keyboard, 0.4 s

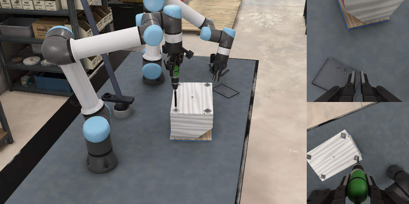R 54 756 1481, 0 100 0, -60 0 -80, 35. L 319 1044 1923, -27 94 -22, -88 -15 44, 11. Camera 1143, -3 53 85, 100 6 0

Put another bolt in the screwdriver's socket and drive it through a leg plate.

R> a2 f4 s3 x10 L> d9 f35 w16 i1 e17 l7
